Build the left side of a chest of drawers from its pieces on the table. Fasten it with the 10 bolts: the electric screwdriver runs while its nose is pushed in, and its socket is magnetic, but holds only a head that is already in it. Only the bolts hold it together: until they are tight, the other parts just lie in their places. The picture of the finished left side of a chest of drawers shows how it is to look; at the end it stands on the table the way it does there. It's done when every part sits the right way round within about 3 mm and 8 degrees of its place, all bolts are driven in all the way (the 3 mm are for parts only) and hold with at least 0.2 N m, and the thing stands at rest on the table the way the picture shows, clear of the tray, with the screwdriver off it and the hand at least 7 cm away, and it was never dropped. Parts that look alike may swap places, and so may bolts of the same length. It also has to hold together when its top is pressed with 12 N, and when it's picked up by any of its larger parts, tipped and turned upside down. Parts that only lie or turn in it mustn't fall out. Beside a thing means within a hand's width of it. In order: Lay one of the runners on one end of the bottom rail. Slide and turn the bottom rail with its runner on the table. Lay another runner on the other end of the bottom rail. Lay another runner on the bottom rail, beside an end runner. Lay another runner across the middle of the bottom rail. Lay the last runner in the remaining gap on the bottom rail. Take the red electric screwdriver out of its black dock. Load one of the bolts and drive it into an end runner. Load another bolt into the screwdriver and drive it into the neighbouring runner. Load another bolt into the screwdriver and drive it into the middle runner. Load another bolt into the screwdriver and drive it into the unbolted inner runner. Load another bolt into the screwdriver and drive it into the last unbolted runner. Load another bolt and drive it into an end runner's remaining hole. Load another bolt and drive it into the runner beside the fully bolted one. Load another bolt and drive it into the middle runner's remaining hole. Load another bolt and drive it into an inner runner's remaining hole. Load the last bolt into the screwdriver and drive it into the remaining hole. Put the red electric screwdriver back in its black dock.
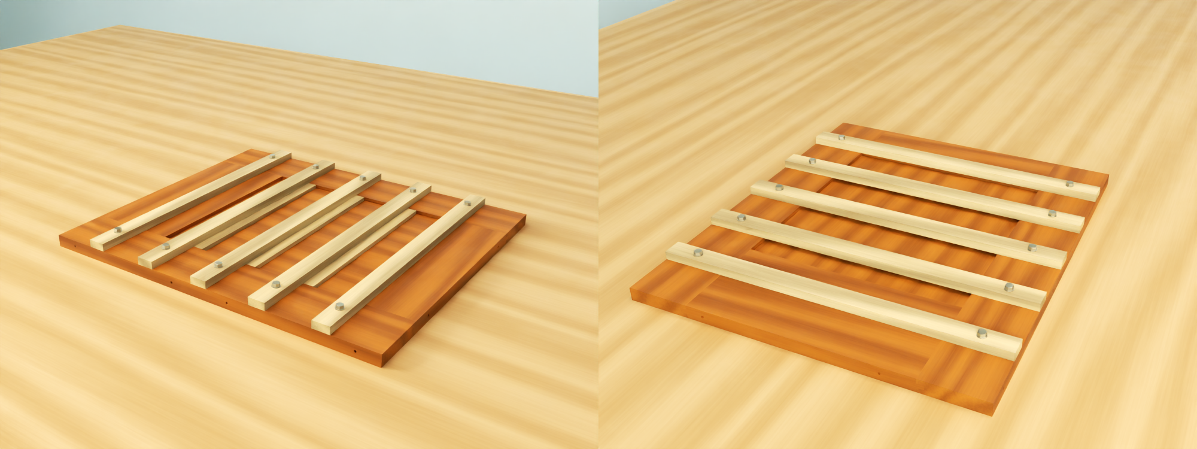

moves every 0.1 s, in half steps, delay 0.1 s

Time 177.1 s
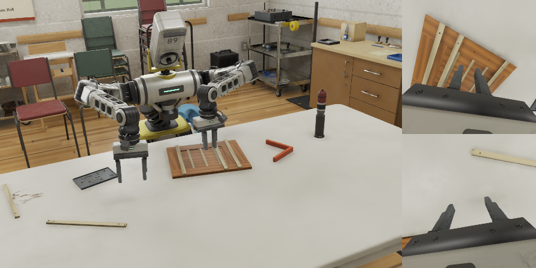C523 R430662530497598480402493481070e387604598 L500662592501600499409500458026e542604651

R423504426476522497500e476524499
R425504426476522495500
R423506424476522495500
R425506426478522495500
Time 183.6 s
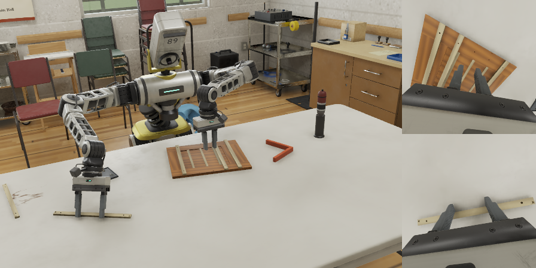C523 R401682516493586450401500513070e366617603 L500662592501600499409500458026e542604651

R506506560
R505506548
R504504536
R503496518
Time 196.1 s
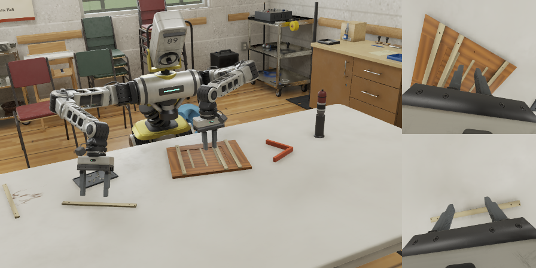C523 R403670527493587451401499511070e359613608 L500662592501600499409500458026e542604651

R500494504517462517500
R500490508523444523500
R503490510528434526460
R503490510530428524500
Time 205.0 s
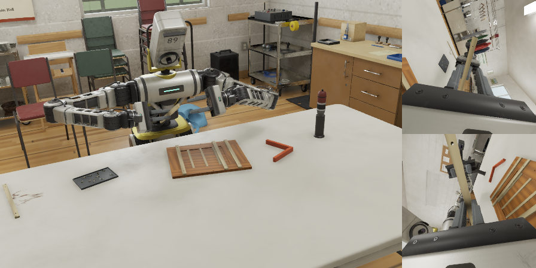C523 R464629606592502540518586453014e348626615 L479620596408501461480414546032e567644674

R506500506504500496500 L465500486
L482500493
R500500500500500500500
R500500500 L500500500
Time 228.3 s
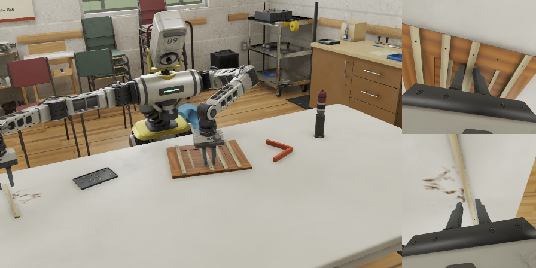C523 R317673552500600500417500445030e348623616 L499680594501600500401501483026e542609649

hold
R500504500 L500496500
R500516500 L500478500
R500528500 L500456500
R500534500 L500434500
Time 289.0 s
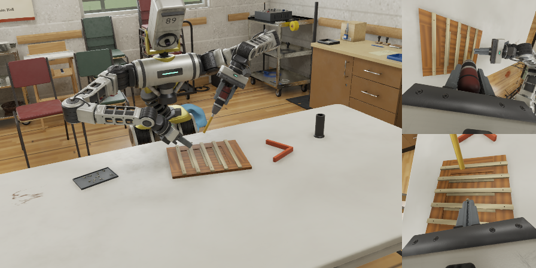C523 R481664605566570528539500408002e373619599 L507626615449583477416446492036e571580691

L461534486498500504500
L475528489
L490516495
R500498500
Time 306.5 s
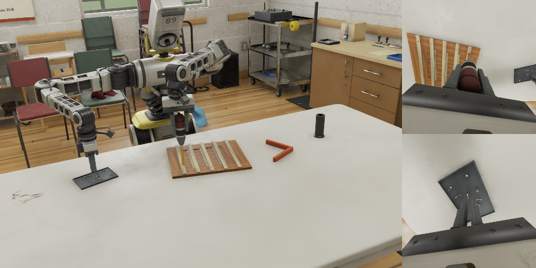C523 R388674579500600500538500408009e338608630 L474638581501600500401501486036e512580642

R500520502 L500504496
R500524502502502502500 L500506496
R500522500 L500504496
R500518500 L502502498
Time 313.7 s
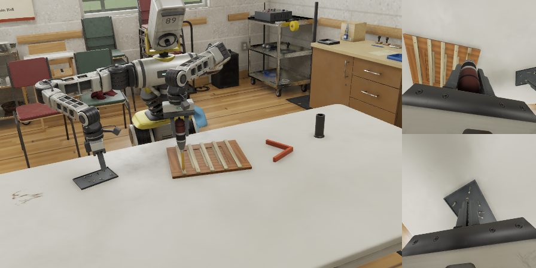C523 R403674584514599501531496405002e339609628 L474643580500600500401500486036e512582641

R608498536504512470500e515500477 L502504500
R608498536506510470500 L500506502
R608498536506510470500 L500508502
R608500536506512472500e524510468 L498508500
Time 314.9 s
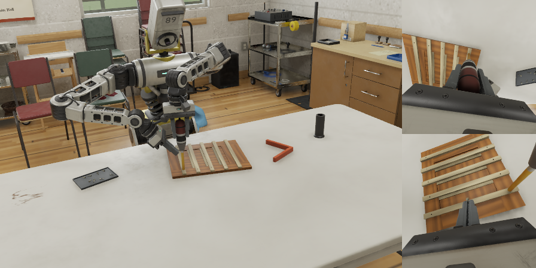C523 R470675607570571504506500400002e361620607 L474644580500600500401500486036e512582641

R508528502500500496500 L498508500
R502518498500500498500
L500508500
hold
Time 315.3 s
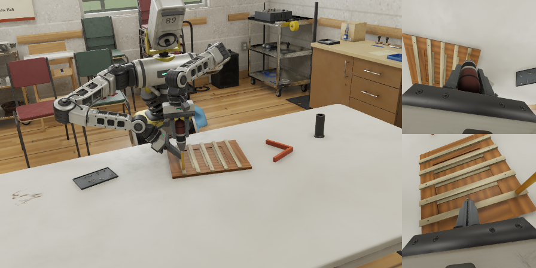C523 R471677607571570504506500400002e362621606 L474644580501600499401501486036e512582641

hold
L500508500
hold
L500508500
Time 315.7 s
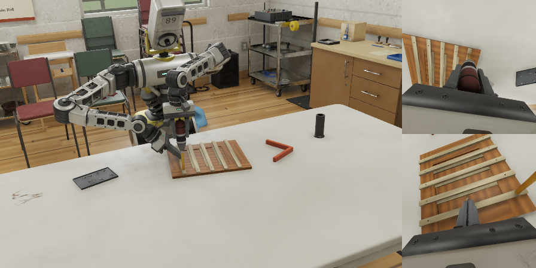C523 R471677607571570504506500400002e362621606 L474644580500600499401500486036e512583641

hold
hold
L500508500
hold
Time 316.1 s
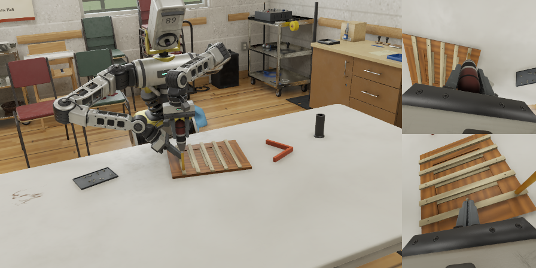C523 R471677607571570504506500400002e362621606 L474644580500600499401500486036e512583641

hold
L500508500
L500510500
hold
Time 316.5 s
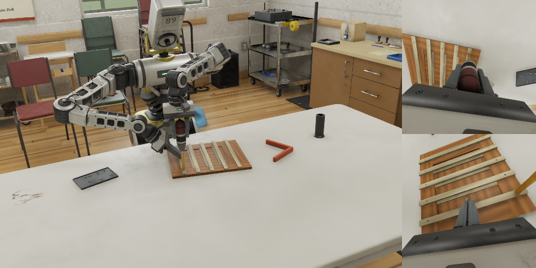C523 R471677607571570504506500400002e362621606 L474644580500600499401500486036e512583641

hold
hold
hold
hold
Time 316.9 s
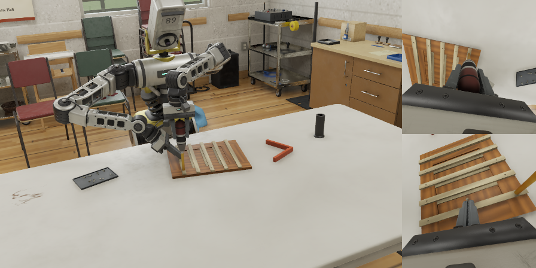C523 R471677607571570504506500400002e362621606 L474644580500600499401500486036e512583641

hold
L500510500
hold
hold
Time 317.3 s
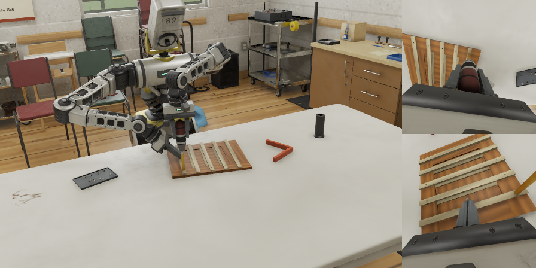C523 R471677607571570504506500400002e362621606 L474644580500600499401500486036e512583641

hold
hold
hold
hold
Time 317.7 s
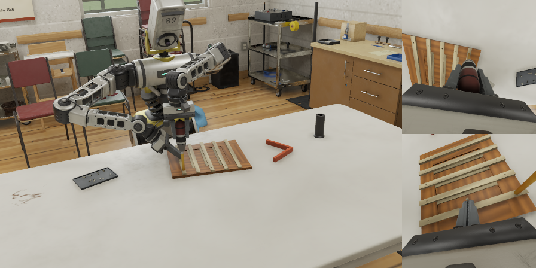C523 R471677607571570504506500400002e362621606 L474645580500600499401500486036e512583641

hold
hold
hold
hold
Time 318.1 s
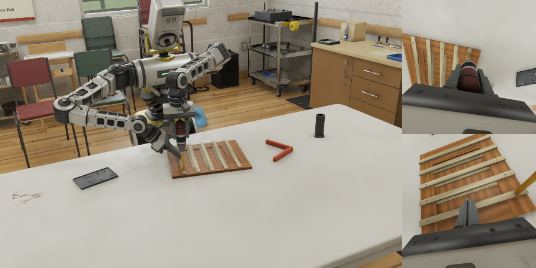C523 R471677607571570504506500400002e362621606 L474645580500600499401500485036e512583641

hold
hold
hold
hold
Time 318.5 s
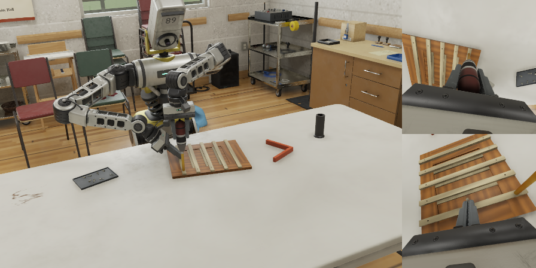C523 R471677607571570504506500400002e362621606 L474645580500600499401500486036e512583641

hold
hold
hold
hold
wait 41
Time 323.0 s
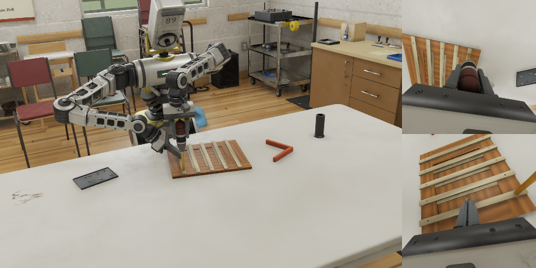C523 R471677607571570504506500400002e362621606 L474645580500600499401500486036e512583641

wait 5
L500504500
L500498500
L500492500
L500486502
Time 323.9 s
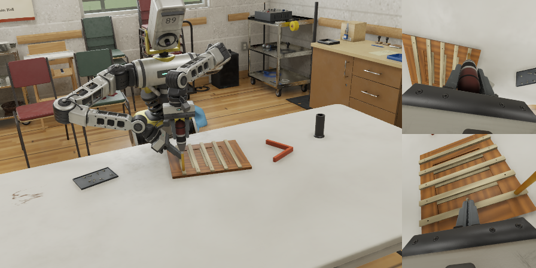C523 R471677607571570504506500400002e362621606 L474644580500600499401500486036e512582641

L500466502500500500500
R498504498 L506444506500500504500
R502484498500496504500 L524442525497500512500
R508460496500490504500 L543446546491500521500
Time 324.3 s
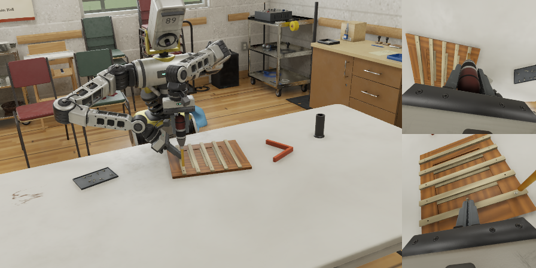C523 R471677607571570504506500400002e362621606 L475636581498600499401498486036e517577644

R523444489498474502500e521486485 L553460557489500525500
R535444484500456500500 L554474561490500527500
R537460488502456498500 L558482565490500529500
R536480498500468496500 L564482570488500531500
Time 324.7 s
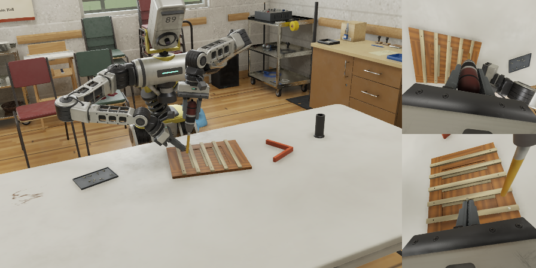C523 R477666604567571521529500404002e370618601 L486629593480597490403479487036e545572658

R524496503500482496500 L566480572488500533500
R510502501 L566480572488500535500
L556492563488500531500
R500500500 L537510552490500527500
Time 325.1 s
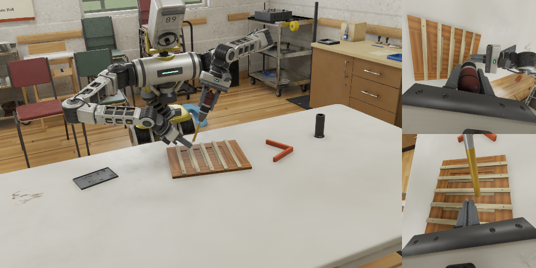C523 R481664604566570528540500408002e373620600 L502625610455587480413452491036e568580681

L514524529493500518500
L494530506
L488524497500502502500
L492510498
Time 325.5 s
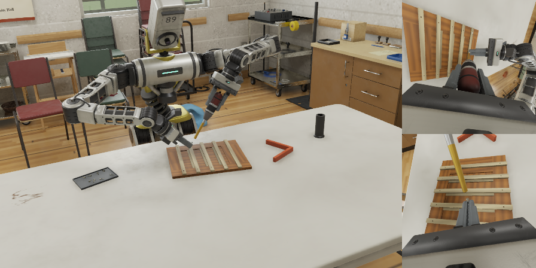C523 R481664604566570528540500408002e373620600 L502630614448582477417445493036e572586685

hold
hold
hold
hold
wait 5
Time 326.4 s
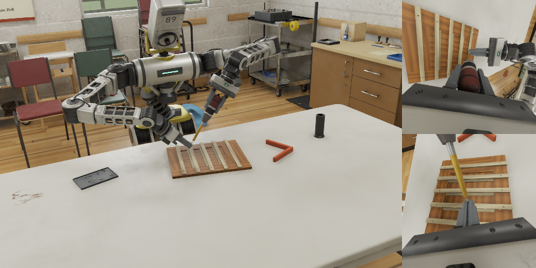C523 R481664604566570528540500408002e373620600 L502631613448582478417445493036e572586685

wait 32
R500498502
R502496504
R504494506
R504494506
R504496502 L500498500502494502500
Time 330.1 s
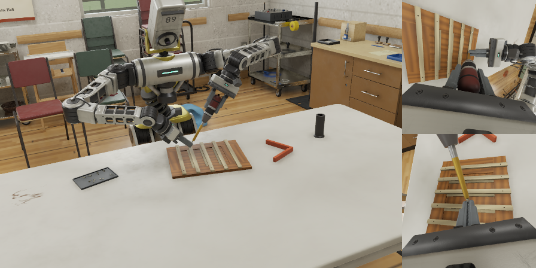C523 R482663605566570528540500408002e374619599 L502631613448582478417445492036e572586685

R504498498 L500498500512478507500e496490504
L500500500523464511500
R502498504 L500498500527460510500
R500498506 L500498500527460512500
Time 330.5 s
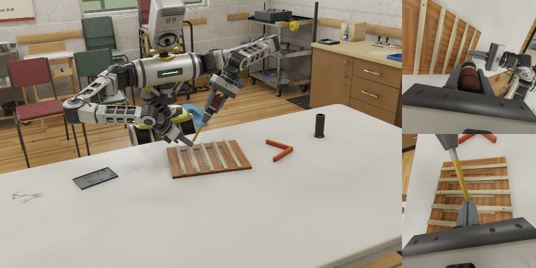C523 R482663605566570528540500408001e374620599 L502631613448582478427443462036e571583686

R496498504 L502498500527460512500
R496496500 L500498500525458511500
R500498498 L500500500525458511500
L502500500525458509500
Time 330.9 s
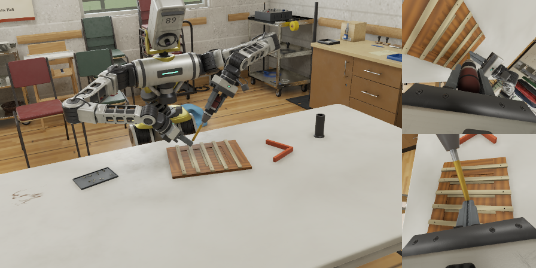C523 R482663605566570528540500408001e374619599 L502631614447582477449448432036e570582686

L502500502527458510500
R502498502 L502500502527458510500e492480502
L502500502527460510500
R500498500 L500500500527460510500
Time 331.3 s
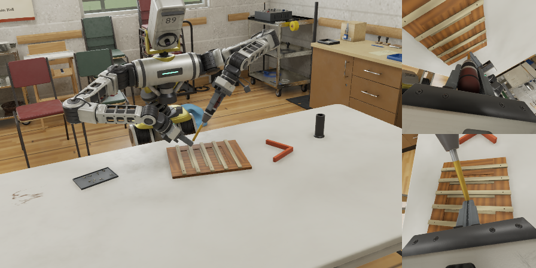C523 R482663605566570528540500408001e374619599 L502631614447582477478461411036e569578687

L500500500527458510500
L500500502527458510500
L500500502527460510500
L500500502527460508500
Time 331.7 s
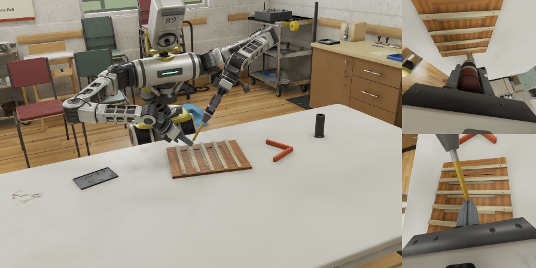C523 R482663605566570528540500408001e374619599 L502631614447582477510479403036e568575688

L498500500527460508500
L500500502527458510500
L500500502527458510500
L500498502525464509500
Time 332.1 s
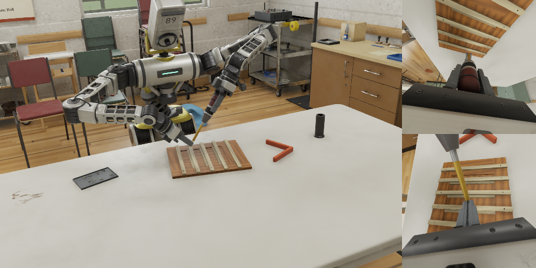C523 R482663605566570528540500408001e374619599 L502631614447582477541501409036e567572688

L500498500514480505500
hold
hold
hold
hold
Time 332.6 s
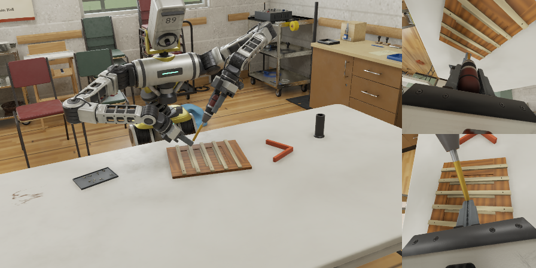C523 R482663605566570528540500408001e374619599 L502631614447582477546505411036e566571688

hold
hold
hold
hold
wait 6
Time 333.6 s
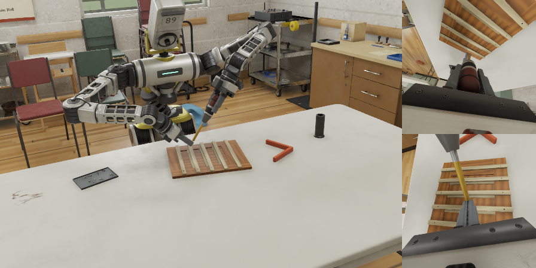C523 R482663605566570528540500408001e374619599 L502631614447582477546505411036e566571688

hold
hold
hold
hold
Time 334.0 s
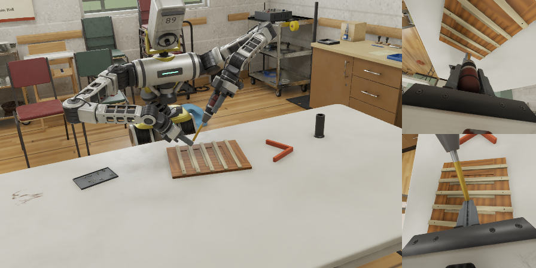C523 R482663605566570528540500408001e374619599 L502631614447582477546505411036e566571688

hold
hold
hold
L500498500500500498500
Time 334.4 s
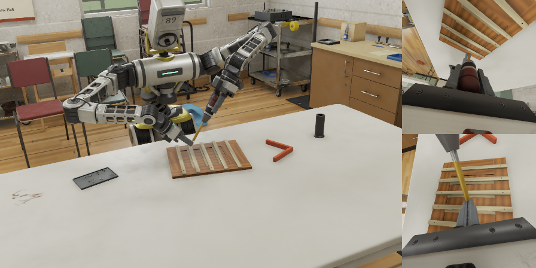C523 R482663605566570528540500408001e374619599 L502631614447582477546505411036e566571688

hold
hold
R500500500
R498502500 L502500502498506498500
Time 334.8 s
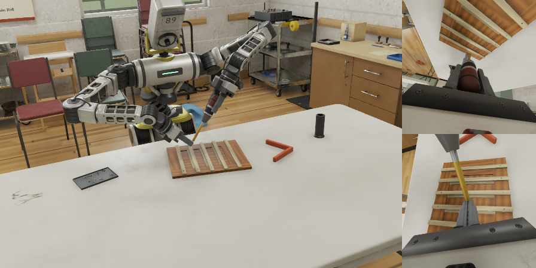C523 R482663605566570528540500408001e374619599 L502631614447582477546505411036e566571688

L502498500484526493500
L502498500471546486500
L502498500465556484500
L502498500463556484500
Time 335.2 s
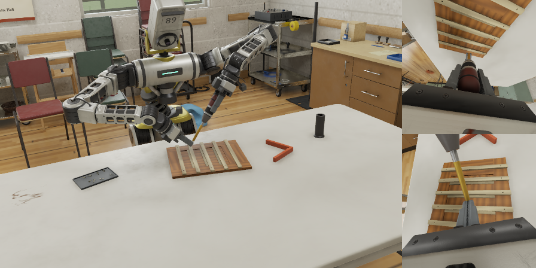C523 R482663605566570528540500408002e374620599 L502632614447582477518484403036e568574688

L502498500463556484500
L500496500467552486500
L500496500481530491500
hold
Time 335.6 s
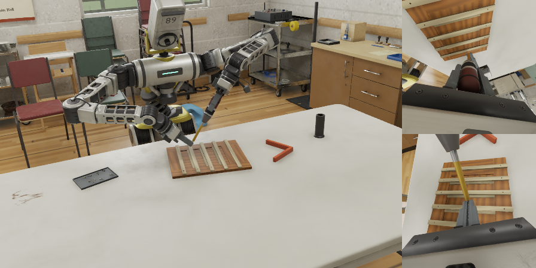C523 R482663605566570528540500408002e374620599 L502632614447582477482463409036e569578687

hold
L502498500500500500500
Le496494502
hold
hold
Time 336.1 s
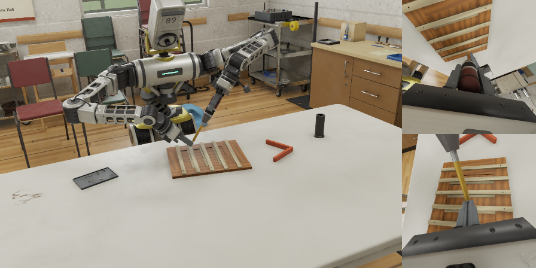C523 R482663605566570528540500408002e374620599 L502632614447582477482463409036e569578687

hold
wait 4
R500502500500500500514
R500502500500500500509
hold
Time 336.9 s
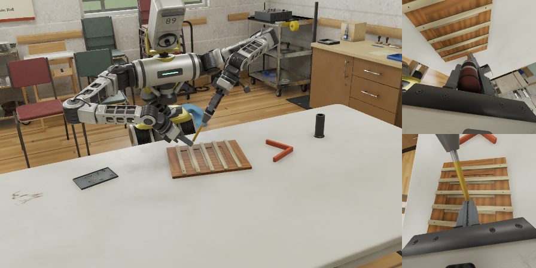C523 R482663605566570528540500408014e374620599 L502632614448582477482463409036e569577687

hold
R500498500
R488488495500502502500 L504490504
R471478490504504504500 L510480505
R449482483517522517500 L508476494496510492500
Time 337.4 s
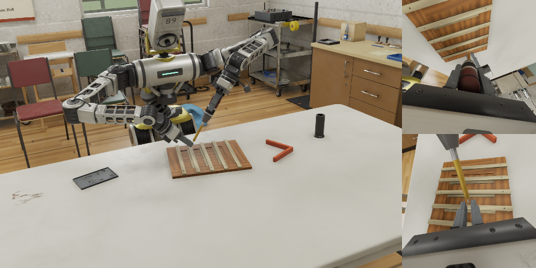C523 R480661604566570528539501408011e372619600 L503630614448582478482463409036e569577688

R430494476532544530500 L499478476491524481500
R420504471538558538500e457466521 L484488461488536471500
R418510471541564542500 L475496453488544467500
R418512473539568542500 L471502450490548467500
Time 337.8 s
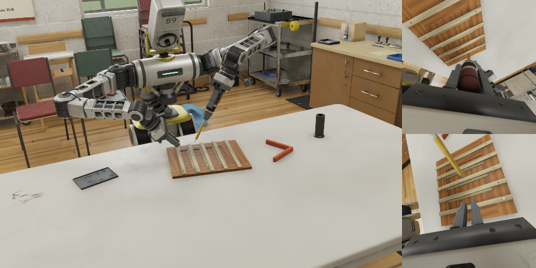C523 R465660599557578524502528404011e362612604 L502627608458589482457463418036e561572677

R418512475535572542500 L469504448492548466500
R418508475532574540500 L469500448494548468500
R418508475530574538500 L471498450496550468500
R418510473526576536500 L471500448498552470500
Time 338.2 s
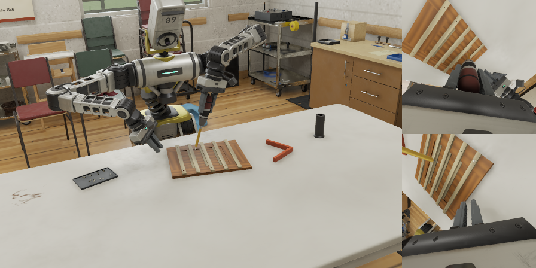C523 R447663593543588518443543430011e355609610 L495628597477597490422475442036e546570660

R418508471522578535500 L469502448500552472500
R418508473520580533500 L471508454503548476500
R418510473516582533500 L476518459505542478500
R418510473512582531500 L484530471503528486500
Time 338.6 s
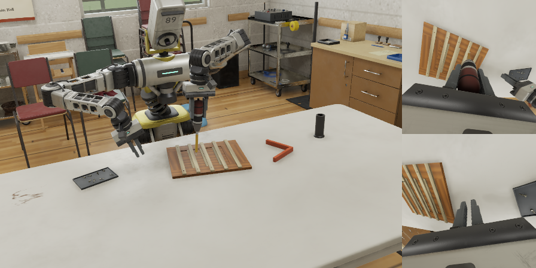C523 R429665587529595512406530483011e349607615 L489629586495600498403495476036e527574648

R418510473510582529500 L491536485502514494500
R420508475506584528500 L500532494500506498500
R418508475504584528500 L500524500
R420512475499582524500 L500512502
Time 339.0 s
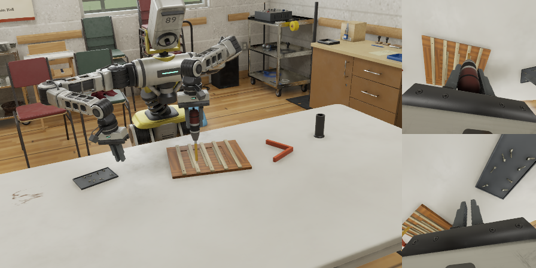C523 R411667581512599505411509545011e344607620 L487637583500600500401500486036e524578645

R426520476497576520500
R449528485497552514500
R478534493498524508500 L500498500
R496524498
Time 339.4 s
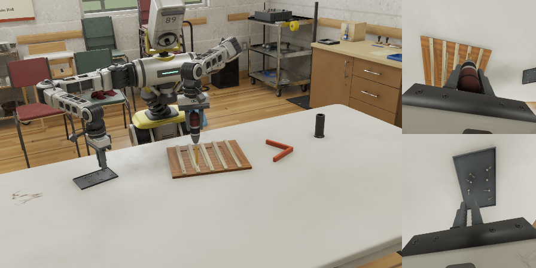C523 R397672577500600500441500580011e342608623 L487638583500600500401500486036e525578645

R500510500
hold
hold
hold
